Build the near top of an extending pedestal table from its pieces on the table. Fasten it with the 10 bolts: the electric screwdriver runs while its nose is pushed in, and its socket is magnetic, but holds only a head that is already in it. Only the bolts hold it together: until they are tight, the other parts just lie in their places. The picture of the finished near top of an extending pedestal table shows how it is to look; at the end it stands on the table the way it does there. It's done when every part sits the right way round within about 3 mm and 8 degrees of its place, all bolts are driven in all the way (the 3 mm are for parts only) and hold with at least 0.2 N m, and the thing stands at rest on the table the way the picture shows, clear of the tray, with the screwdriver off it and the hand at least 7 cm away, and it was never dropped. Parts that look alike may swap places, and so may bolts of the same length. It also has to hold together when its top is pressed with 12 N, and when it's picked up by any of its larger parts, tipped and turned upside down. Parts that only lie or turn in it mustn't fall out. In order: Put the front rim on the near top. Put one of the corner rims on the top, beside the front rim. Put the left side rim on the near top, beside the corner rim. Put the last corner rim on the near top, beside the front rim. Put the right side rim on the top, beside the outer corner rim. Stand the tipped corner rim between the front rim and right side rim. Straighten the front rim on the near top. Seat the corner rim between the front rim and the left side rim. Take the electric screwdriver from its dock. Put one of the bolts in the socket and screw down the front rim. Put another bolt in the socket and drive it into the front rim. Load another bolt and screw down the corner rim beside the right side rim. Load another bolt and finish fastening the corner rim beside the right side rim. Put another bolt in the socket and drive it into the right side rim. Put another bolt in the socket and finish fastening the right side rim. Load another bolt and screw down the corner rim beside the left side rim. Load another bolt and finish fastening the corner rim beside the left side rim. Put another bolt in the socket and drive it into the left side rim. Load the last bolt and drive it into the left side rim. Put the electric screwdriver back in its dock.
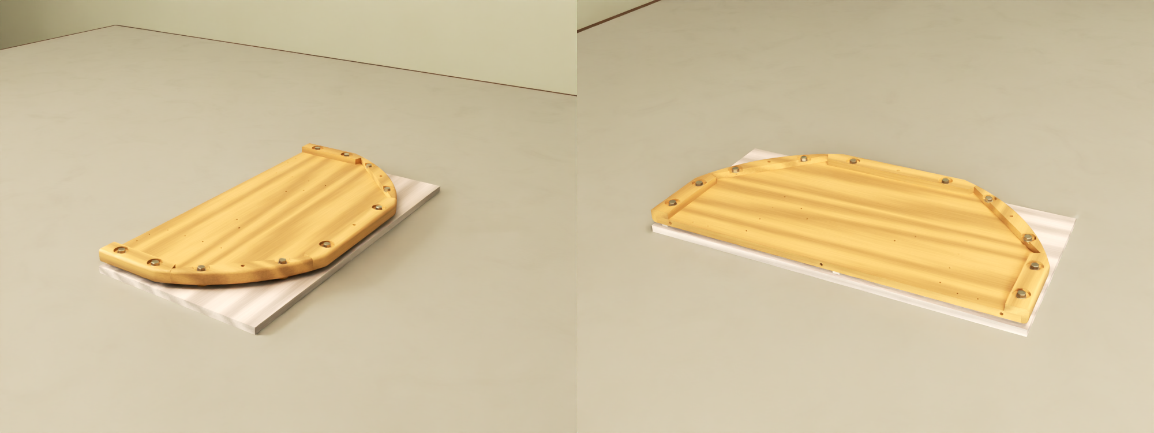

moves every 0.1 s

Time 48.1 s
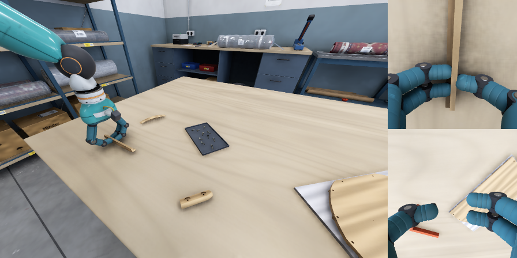C536 R612508231499600502418498557030t500476630i512523631m488523631e604423161 L433572332500600501451500413002t500511629i512493630m488493630e385464303 E530536

R507503498504515502500
R508504498505519504500
R508506498505522505500
R508508499505524506500e506517486
R507510501505525508500
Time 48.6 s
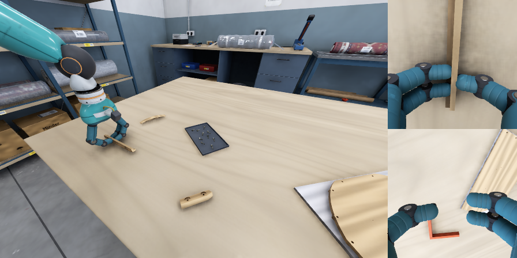C536 R615511231494599511441488580030t500476630i512523631m488523631e607432153 L433572332500600501451501413002t500511629i512493630m488493630e385464303 E530536

R505513502505527510500e508525487
R502518504504529512500e510533488
R499519509504529514500e511536491
R495521513503529516500e511538496
R490522518501529518500
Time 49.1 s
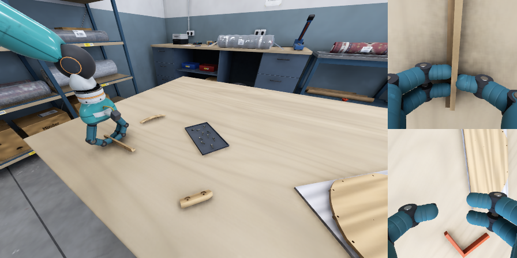C536 R616520234480594527501473596030t500476630i512523631m488523631e612448148 L433571332500600501451500413002t500511629i512493630m488493630e385464303 E530536

R485524522499528519500e512540507
R480524527498527520500e511537512
R476524530496527521500e510536517 Le503498501
R475518533494526521500e508531521
R474516535492525520500 Li500504498
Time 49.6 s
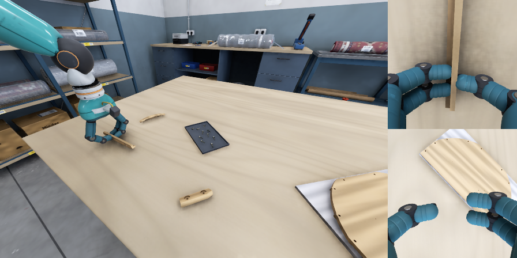C536 R607527247464586537552486584030t500476630i512523631m488523631e619465154 L434567331500600502451501413002t500511629i512493630m488493630e386459302 E530536

R473524533490524521500e506532528
R477511534490524519500
R478507533489524518500e503516528
R477508531488523518500
R477506532488521517500e501512529
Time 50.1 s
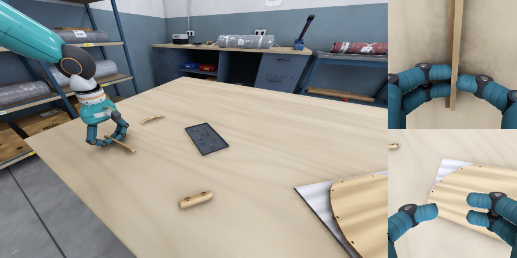C536 R590539268449576540583531546030t500476630i512523631m488523631e620483171 L433572332500600501451500413002t500511629i512493630m488493630e385463303 E530536

R476506530487520516500
R476504529486518514500e499507530
R475505527486517513500
R476503525487516512500e498503528
R476504522488514511500
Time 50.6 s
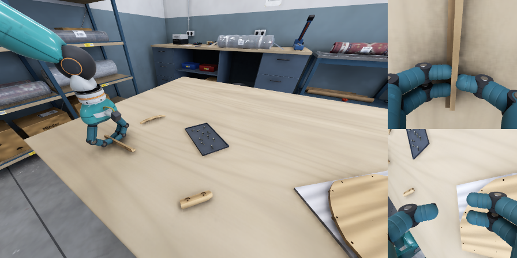C536 R577542284443572539580560506030t500476630i512523631m488523631e619487188 L433572332500600501451500413002t500511629i512493630m488493630e385464303 E530536

R478502521488513510500e497501525
R480502518488512508500
R481501516490510507500e496498521
R483502513491509506500
R486501511492508505500
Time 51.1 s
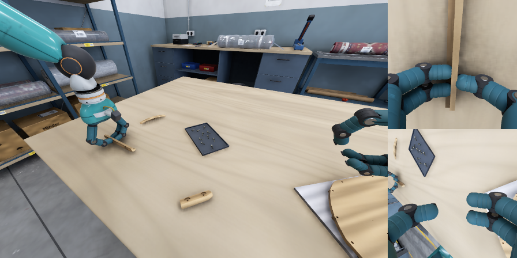C536 R565543293440571537568570476030t500476630i512523631m488523631e617487200 L433572332500600501451501413002t500511629i512493630m488493630e385464303 E530536

R488501509493506504500
R490501507495504503500e498497512
R493500506497504502500
R495500503498503501500
R498500501499501500500
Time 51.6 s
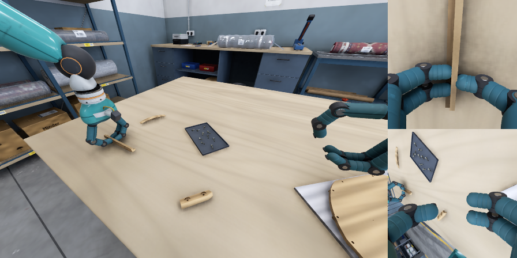C536 R560543297439571536561570464030t500476630i512523631m488523631e616486206 L433572332500600501451500413002t500511629i512493630m488493630e385463303 E530536

hold
R500500500
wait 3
Lt500495497
hold
hold
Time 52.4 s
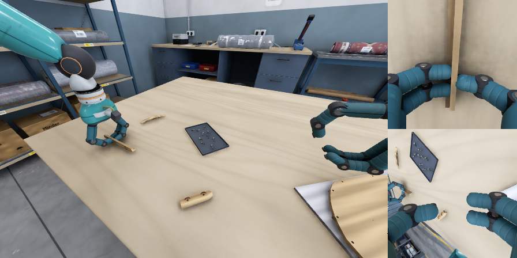C536 R560543297440571536561570464030t500476630i512523631m488523631e616486206 L433572332500600501451500413002t500511629i512493630m488493630e385463303 E530536

Li500504499
hold
Li500504498
hold
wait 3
R499503501 L500495500
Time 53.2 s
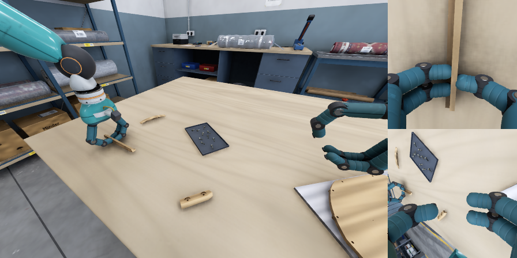C536 R560543297440571536561570464030t500476630i512523631m488523631e616486206 L433572332500600501451500413002t500511629i512493631m488493630e385463303 E530536

R497507503 L500488500
R493510504 L503479499500499499500t500496498
R489513506 L508473497499497499500
R489512506 L521477494497491497500
R493508504 L537487490495485494500
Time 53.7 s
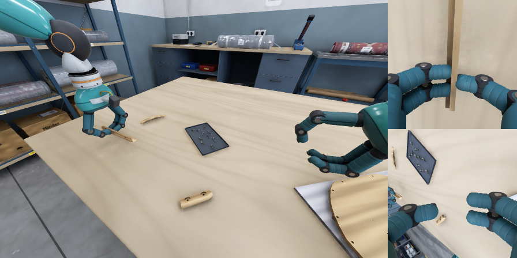C536 R556549300439571536561570464030t500476630i512523631m488523631e614490210 L438561330502600499457500410002t500511629i512493631m488493630e384459301 E530536

R496504502 L548494487493481492500
R499502501 L552496485493480492500
L552497484492480493500
L551498483491480493500e521512515
L551499485491481493500
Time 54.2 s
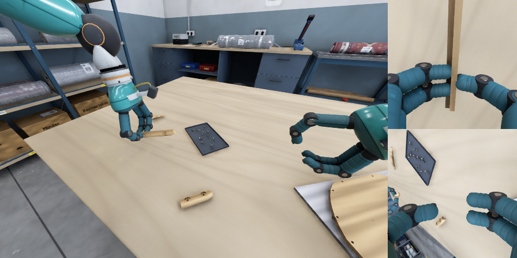C536 R555550300440571536561570464030t500476630i512523631m488523631e613490210 L466559322518598489492490401002t500511629i512493631m488493630e393465309 E530536

L551498485491481494500
L551500484490481494500
L551499484489481494500
L550499484488481495500
L551498484488482495500e529514511
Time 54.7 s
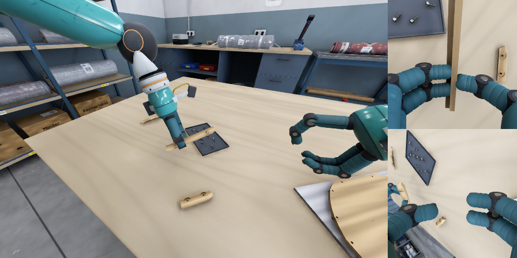C536 R555550300440571536561570464030t500476630i512523631m488523631e613491210 L492558314533592480523472407002t500511629i512493631m488493630e407475316 E530536

L552497484488482496500
L552497484487482496500
L551497485486483496500
L549499485486483497500
L549499485486483497500
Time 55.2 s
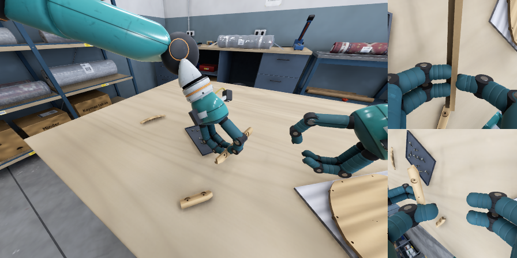C536 R555550300440571536561570464030t500476630i512523631m488523631e613490210 L521557305547583471548448429002t500511629i512493630m488493630e424484320 E530536

L549498485485484497500e532517500
L543498487486487497500
L537497490488489498500
L526498492491492499500
L515499493495495499500
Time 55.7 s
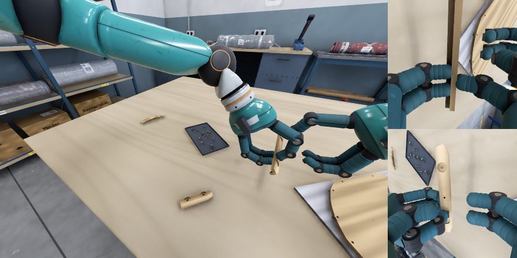C536 R555550300440571536561570464030t500476630i512523631m488523631e613490210 L546555297559572465561431460002t500511629i512493630m488493630e439492319 E530536

L507499496498497499500
hold
L500500500
L499501500500500500500
hold
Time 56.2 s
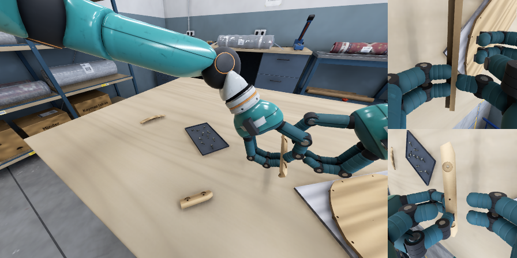C536 R555550300440571536561570464030t500476630i512523631m488523631e613490210 L548555296561571465561430463002t500511629i512493630m488493630e440493318 E530536

L500500500
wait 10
Li500505497
hold
hold
Li500504498
